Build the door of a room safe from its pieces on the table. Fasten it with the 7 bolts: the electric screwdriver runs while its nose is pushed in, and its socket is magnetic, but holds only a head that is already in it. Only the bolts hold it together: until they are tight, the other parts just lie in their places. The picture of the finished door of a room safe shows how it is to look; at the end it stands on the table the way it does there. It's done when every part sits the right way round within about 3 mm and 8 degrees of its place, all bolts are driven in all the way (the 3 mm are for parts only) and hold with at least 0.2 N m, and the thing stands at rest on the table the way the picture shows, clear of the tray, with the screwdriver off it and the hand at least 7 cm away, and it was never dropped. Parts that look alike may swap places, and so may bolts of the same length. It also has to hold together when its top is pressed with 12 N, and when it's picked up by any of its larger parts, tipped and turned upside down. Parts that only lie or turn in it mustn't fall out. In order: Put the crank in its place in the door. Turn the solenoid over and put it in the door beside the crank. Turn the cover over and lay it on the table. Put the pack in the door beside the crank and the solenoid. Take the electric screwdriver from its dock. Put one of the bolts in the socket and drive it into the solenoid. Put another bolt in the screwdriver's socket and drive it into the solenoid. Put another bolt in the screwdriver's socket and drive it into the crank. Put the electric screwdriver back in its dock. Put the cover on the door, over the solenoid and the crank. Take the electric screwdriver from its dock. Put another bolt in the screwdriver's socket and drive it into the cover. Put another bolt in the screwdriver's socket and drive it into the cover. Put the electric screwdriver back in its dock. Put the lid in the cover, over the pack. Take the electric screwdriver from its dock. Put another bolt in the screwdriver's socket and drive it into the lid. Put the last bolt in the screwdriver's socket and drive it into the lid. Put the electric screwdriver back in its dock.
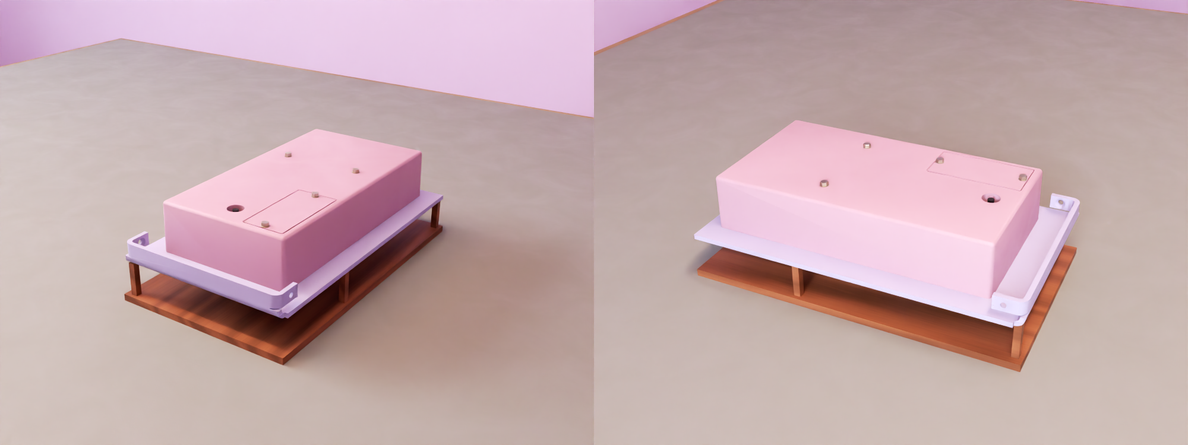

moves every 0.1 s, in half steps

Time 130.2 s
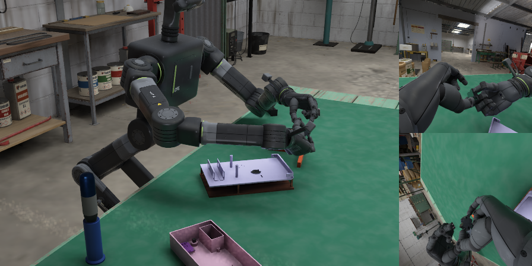C521 R585635609532484593550587498023t516521607i517573607m506544564r490542558l478541552e476620581 L584630615497552415419549533020t515477625i515429625m507457574r490460566l479461559e562653734

L498512480
L499510484
L499508490
hold
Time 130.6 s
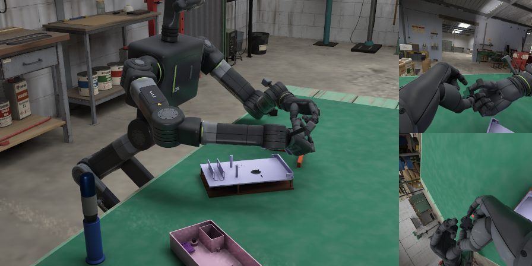C521 R585635609532484593550587498023t516521607i517573607m506544564r490542558l478541552e476620581 L584633611497553415419549533020t515477625i515429625m507457574r490460566l479461559e560653731

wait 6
L498496504
hold
hold
hold
hold
hold
Lt500498500
Lt500494500i500505500
hold
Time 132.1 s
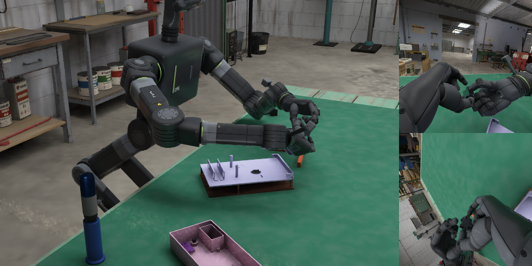C521 R585635609532484593550587498023t516521607i517573607m506544564r490542558l479541552e476620581 L584633611497552415419549533019t515477625i515429625m507457574r490460566l479461559e560654731

Lt500495500i500505500
Lt500495500i500505500
Lt500495500i500505500
Lt500495500i500505500
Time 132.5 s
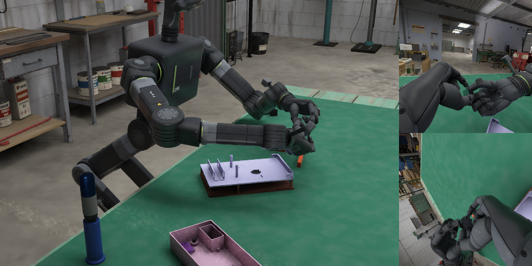C521 R585635609532484593550587498023t516521607i517573607m506544564r490542558l479541552e476620581 L584633611497552415419549533008t515470625i515436626m507457574r490460566l479461559e560654731

R498498504 Lt500500499i500505500
Lt500496499i500503499
Lt501491498i501507498m500500498r500500498l500500499
Lt501488497i501508497m500500497r500500497l501500497
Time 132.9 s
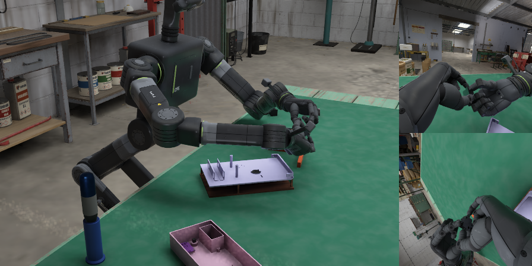C521 R585635609532484593550587498023t516521607i517573607m506544564r490542558l479541552e476620581 L584633611497552415419549533008t515470625i515438626m507457574r490460566l479461559e560654731

hold
Lm500500497r500500497l501499497
Lm500500497r500500497l501499497
Lm500500497
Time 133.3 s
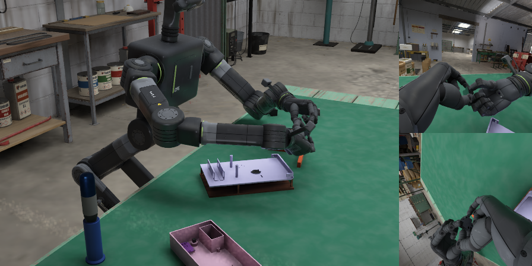C521 R585635609532484593550587498023t516521607i517573607m506544564r490542558l478541552e476620581 L584633611497552415419549533006t515468624i515438625m507456570r490460562l479460556e560654731

Lm500500497r500500497l500500498
Lm500500497l500500498
R500498503t500502499i501498499 Lm500500497r500499497l500500498
Rt500501500i500499500 Lm500500497l500499498
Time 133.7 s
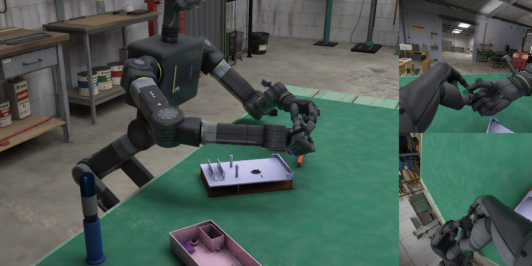C521 R585635609532484593550587498023t517520607i517573607m506544564r490542558l478541552e476620581 L584633611497552415419549533006t515468624i515438625m507456566r490459558l479460553e560654731

R501498501t500499500i500501500 Li501509498m500500497r500499498
Rt500498500i500502500 Lr500499498
Rt498498500 Lm500499498l500499499
Rt499497500i499503500 Lr499499499
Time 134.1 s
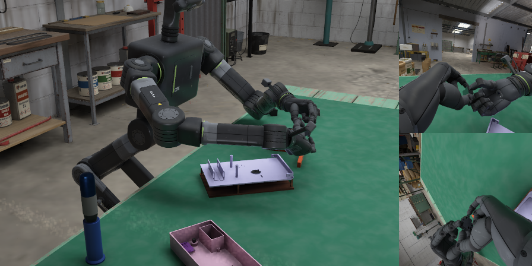C521 R585635609532484593550587498026t516519607i517575607m506544564r490542558l478541552e477620581 L584633611497552415419549533006t515468624i515438626m507456564r490458557l479459551e560654731

Rt499497500 Lr499499499
Rm500500502r500499502l500499501 Lr499498499
Ri500501500m500499505r500498503l501498503
Rm500500506r501497504l500499505 Lr500499500
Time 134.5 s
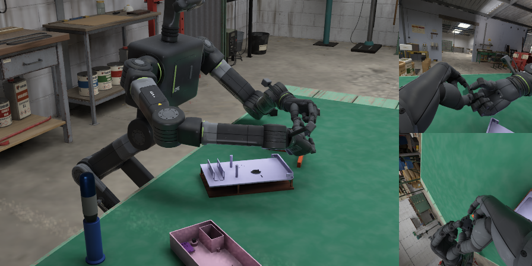C521 R585635609532484593550587498029t515516607i516577607m506543568r490540560l479539554e477620581 L584633611497552415419549533007t515468624i515438626m507455563r490457556l478458551e560654731

Rm500500506r501498503
Rm500500505r500500502l500500503
R499496501r500500502
R499496499m500500502r500500502l500500502
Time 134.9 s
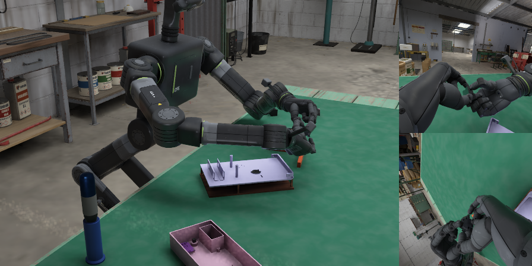C521 R585635609532484593550587498030t515516607i516578607m506543574r490539563l478539558e477620581 L584633611497552415419549533007t515468624i515438626m507455563r490457556l478458551e560654731

R497496497r500500502
R497498497 Lt502491498
R497500497r500501501l501500501
Rr500501501
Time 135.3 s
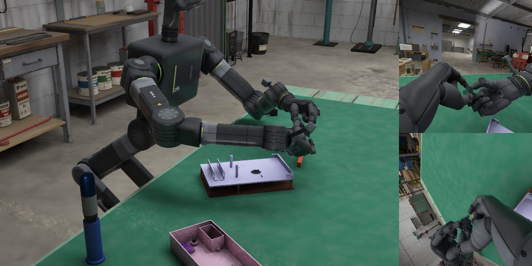C521 R585635608532484593550587497030t515516607i516578607m506544574r490539565l478540559e476620581 L584633611497552415419549533007t515468625i515438626m507455563r490457556l478458551e560654731

Rr500501501
hold
Lt501490497
hold
hold
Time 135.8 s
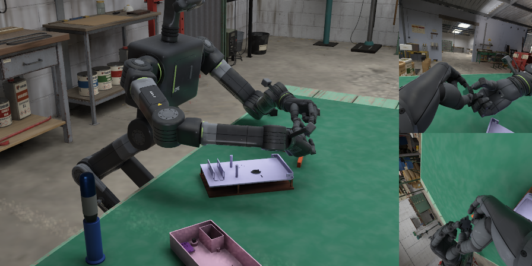C521 R585635608532484593550587498030t515516607i516578607m506544574r490540566l479539560e476620581 L584633611497552415419549533007t515468625i515438626m507455563r490457556l478458551e560654731

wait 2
Li502510497
hold
Lt500491498
Li501509497
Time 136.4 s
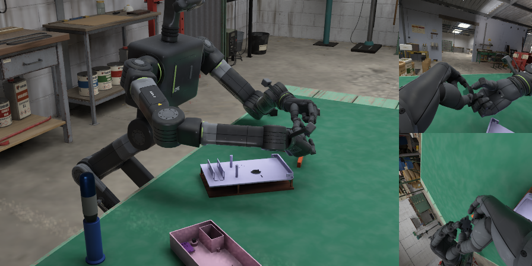C521 R585635608532484593550587498030t515516607i516578607m506544574r490540566l479539560e476620581 L584633611497552415419549533007t515468624i516438626m507455563r490457556l478458551e560654731

hold
Lt501490497
hold
hold
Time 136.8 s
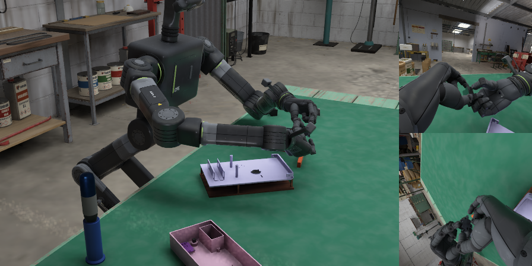C521 R585635608532484593550587498030t515516607i516578607m506544574r490540566l479539560e476620581 L584633611497552415419549533007t515469625i515439625m507455563r490457556l478458551e560654731

hold
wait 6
Lt502490498
hold
hold
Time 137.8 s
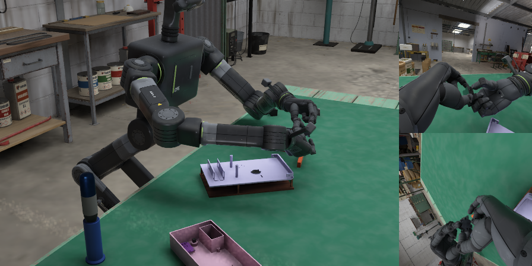C521 R585635608532484593550587498030t515516607i516578607m506544574r490540566l479539560e476620581 L584633611497552415419549533007t515469625i515438625m507455563r490457556l478458551e560654731

hold
hold
hold
R499498501 L498494507
R494498494 L498488516
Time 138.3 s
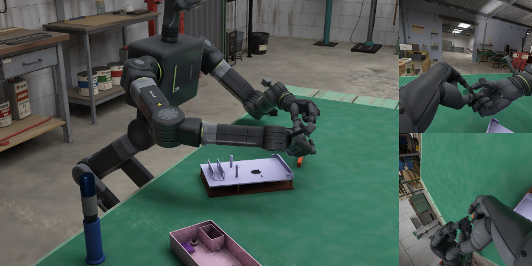C521 R585636607532484593550587497030t515516607i516578607m506544574r490540566l479539560e476620581 L584632611497552415419549533007t515468625i515438625m507455563r490457556l478458551e560654731

R492500486 L498476524500502497500t501490497
R488502476 L497458525502510490500
R489500474 L492434524503520480500
R492492483 L485408522505532470500e576402538
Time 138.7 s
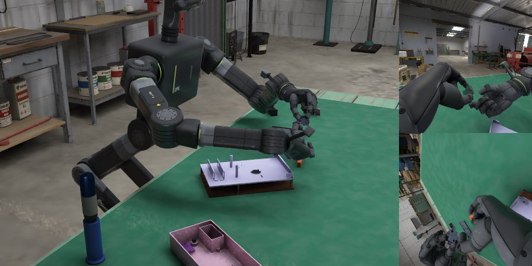C521 R583636603532484593550587498030t515516607i516578607m506544574r490540566l479539560e476620581 L583623615495554416427555540007t515468625i515438625m507455563r490457556l478458551e565649735

R497484494 L473392521507542461500
R499478501 L460390516508550453500
R500480503 L443402510508554451500
L429422504508556451500
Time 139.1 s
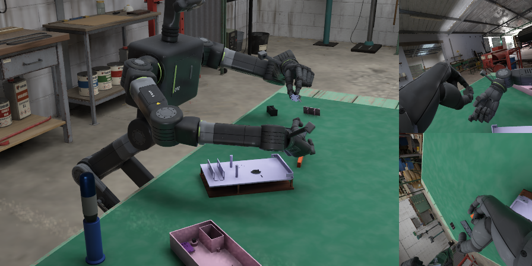C521 R583633602532484593550587497030t515516607i516578607m506544574r490540566l479539560e475619580 L574604617486562423464570562007t515468625i515438625m507455563r490457556l478458551e579622742

L418446501510556449500
R497496503 L411476494510554449500
L407502487510554449500
L407530484510556449500
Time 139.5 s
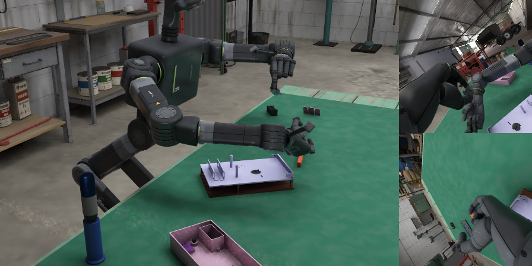C521 R583633602532484593550587497030t515516607i516578607m506544574r490540566l479539560e475619580 L557601615482573434513569572007t515468625i515438625m507455563r490457556l478458551e581603739

L414546485508556448500
R500498503 L425562488507556449500t500491497
L432570490507556449500
L439580489510556449500
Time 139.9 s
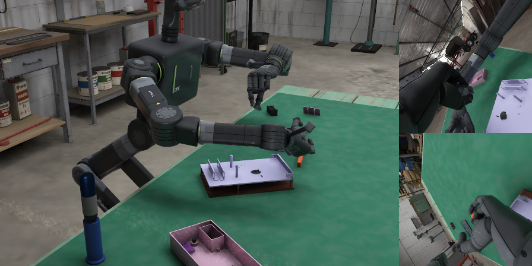C521 R583633602532484593550587497030t515516607i516578607m506544574r490540566l479539560e475619580 L542614612486582444560552561007t515469624i515438625m507455563r490457556l478458551e578608726

L445584489510554446500
L455594491510554449500
L465602492508552451500e469508441
L473604495508548456500
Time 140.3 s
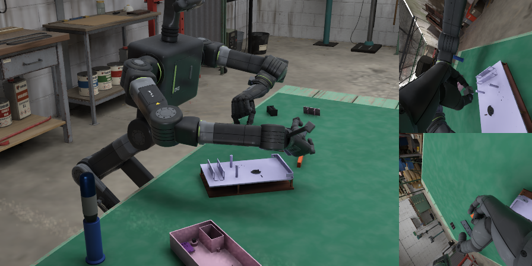C521 R583633602532484593550587497030t515516607i516578607m506544574r490540566l479539560e475619580 L534633610496588453591523535007t515469624i515438625m507455563r490457556l478458551e572611713

L480596497507540461500
L487584501505530470500
L494568503502518482500
L500558503500508492500e493520496
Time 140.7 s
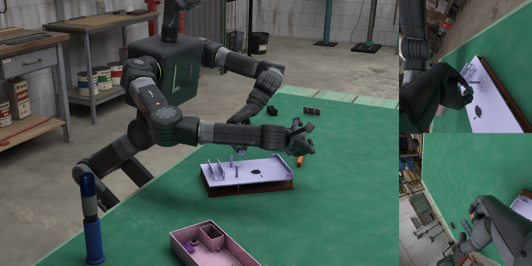C521 R583633602532484593550587498030t515516607i516578607m506544574r490540566l479539560e476619580 L532649609504590456598505518007t515468624i515438625m507455563r490457556l478458551e568614707

L500554503
L500542503500500500500
L498530504
L498514504
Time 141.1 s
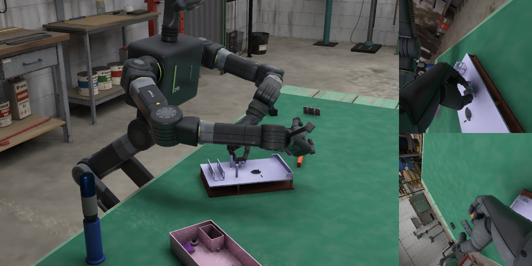C521 R583633602532484593550587498030t515516607i516578607m506544574r490540566l479539560e476619580 L532658609504590456598505518007t515468624i515438625m507455563r490457556l478458551e567618707

Lt501491498
hold
hold
Lt501490498
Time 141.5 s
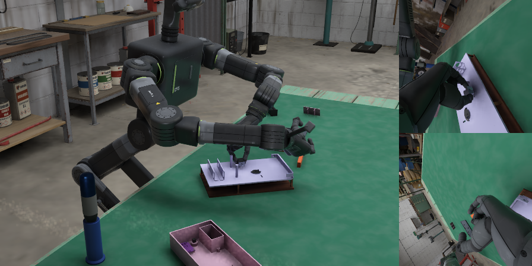C521 R583633602532484593550587497030t515516607i516578607m506544574r490540566l479539560e476619580 L532658610504590456598505518007t515469625i515438625m507455563r490457556l478458551e567619707

hold
hold
hold
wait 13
L500500503494500500500
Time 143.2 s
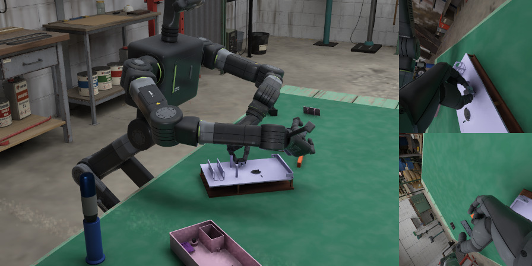C521 R583633602532484593550587498030t515516607i516578607m506544574r490540566l479539560e476619580 L532658610504590456598505518007t515468625i515438625m507455563r490457556l478458551e567619707

L498502504490500501500
L498504504487500501500
L498502504486500500500
L500500503489500500500
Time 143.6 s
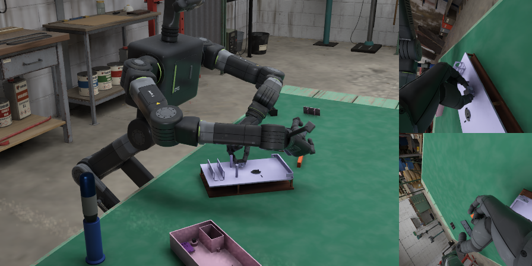C521 R583633602532484593550587497030t515516607i516578607m506544574r490540566l479539560e476619580 L531659610503586450598506517007t515468625i515438625m507455563r490457556l478458551e568622710

hold
hold
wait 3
L497498503
L497500503
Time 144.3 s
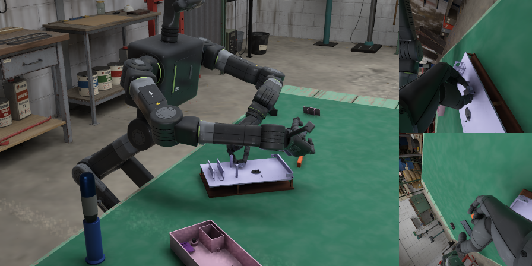C521 R583633602532484593550587497030t515516607i516578607m506544574r490540566l479539560e476619580 L531659610503585447598507517007t515468625i515438625m507455563r490457556l478458551e568623711

L496502501
L499502501
L499500501
hold
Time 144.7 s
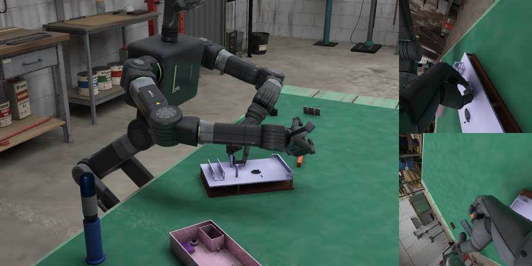C521 R583633602532484593550587498030t515516607i516578607m506544574r490540566l479539560e476619580 L531660609503585448598507517007t515468625i515438625m507455563r490457556l478458551e568623711

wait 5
L500498503
hold
L500500503
hold
L500500503
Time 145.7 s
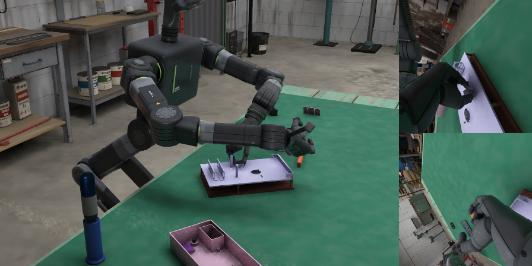C521 R583633602532484593550587497030t515516607i516578607m506544574r490540566l479539560e476619580 L531660609503585447598507517007t515468625i515438625m507455563r490457556l478458551e568623711

L501500501t500491497
hold
L501500504
L500498506t501491498
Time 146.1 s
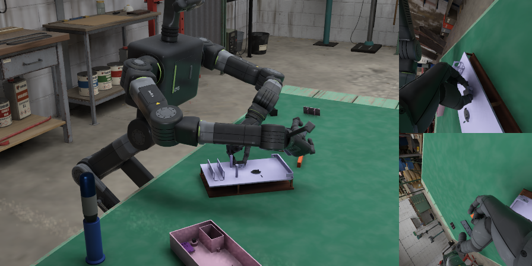C521 R583633602532484593550587498030t515516607i516578607m506544574r490540566l479539560e476619580 L531660609503585448598507517007t514468624i515438625m507455563r490457556l478458551e568623711

L497498506
hold
L496498501
L496498501
L497498500
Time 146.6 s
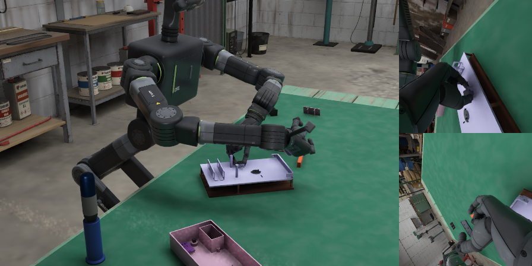C521 R583633602532484593550587498030t515516607i516578607m506544574r490540566l479539560e476619580 L531660610503585447598507517007t514469625i515439625m507455563r490457556l478458551e568624711

L497498500
L499500499
L500498500
hold
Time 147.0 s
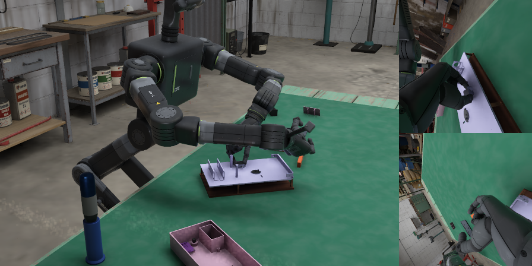C521 R583633602532484593550587497030t515516607i516578607m506544574r490540566l479539560e476619580 L531660609503585448598507517007t515469625i515439625m507455563r490457556l478458551e568624711

L500498503
hold
hold
L497498503
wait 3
Le449596490
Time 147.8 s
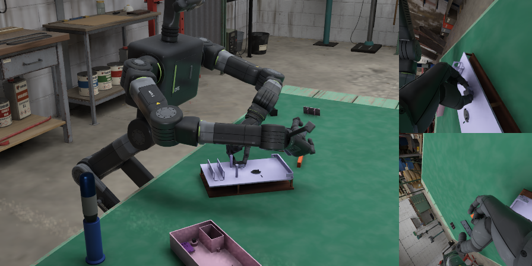C521 R583633602532484593550587498030t515516607i516578607m506544574r490540566l479539560e476619580 L531660609503585447598507517007t515469625i515439625m507455563r490457556l478458551e568624711

Re503508503 Lt501493498i501505498
L501504504t500498500i500501500
Lt500501500i500499500
Lt500502500i500499500
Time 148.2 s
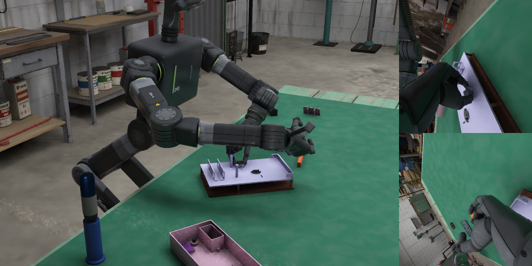C521 R583633602532484593550587498030t515516607i516578607m506544574r490540566l479539560e476620581 L531661609503585447598507517009t514471625i515438625m507455563r490457556l478458551e562636710

Lt501502500i500498500
Lt501502500i500497500
Lt501504500i500496500m500500501
Lt500504500
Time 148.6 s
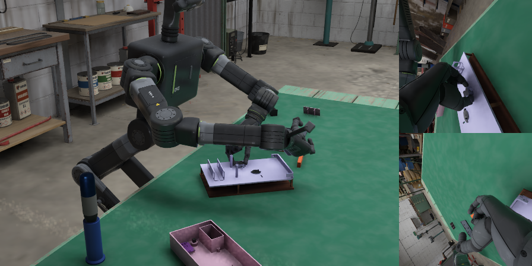C521 R583633602532484593550587498030t515516607i516578607m506544574r490540566l479539560e476620581 L531661609503585447598507517014t515474625i515434625m507455563r490457556l479458551e562636710

Li500499500
Lt500501500m500501503r500501502l500502502
Lt500499499i500499500m500501505r500503504l500502505
Lm499501507r500503507
Lm499500506r500502507l500501505
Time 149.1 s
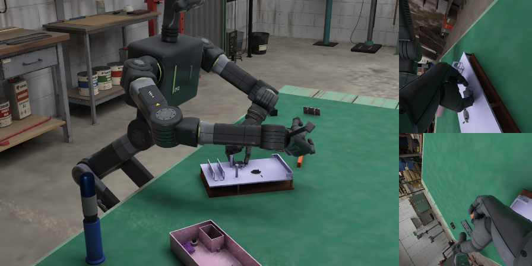C521 R583633602532484593550587498030t515516607i516578607m506544574r490540566l479539560e476620581 L531661609503585447598507517015t515474624i515433625m507456569r490459560l479460555e562636710

Lt500499500m499500505r500500506l500500504
Lm500500502r500500503
Lm500500502
hold
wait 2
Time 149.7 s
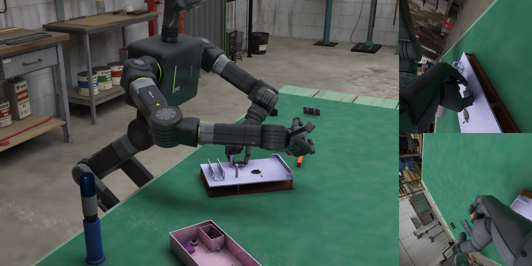C521 R583633602532484593550587498030t515516607i516578607m506544574r490540566l479539560e476620581 L531661609503585447598507517014t515474624i516433625m506457574r490460565l479461559e562636710

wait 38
Rt501500501i500501502m500500501
Rt502496507i500506510m500500510r500499504l500499500
Rt504488514i501516516m498512532r499500523l501497512
Rt499479515i502520515m498541547r498524549l499508536
Rt497478509i505520507m498554539r497552552l494539547
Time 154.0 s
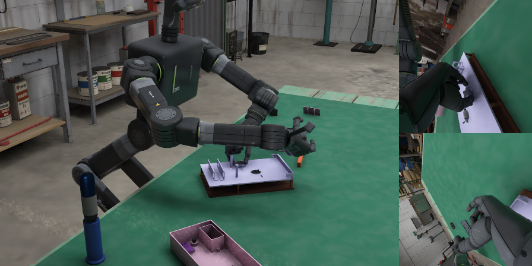C521 R583633602532484593550587498055t518504620i517594623m504554606r489540591l480536574e476620581 L531661609503585447598507517014t515474624i516433625m506457574r490460565l479461559e562636710

Rt498484502m500549519r498564532l491561532
Rt499492500i503505499m500528503r499541508l493554509
Rm500513500r500521498l499526496
Rr500509498l500512494
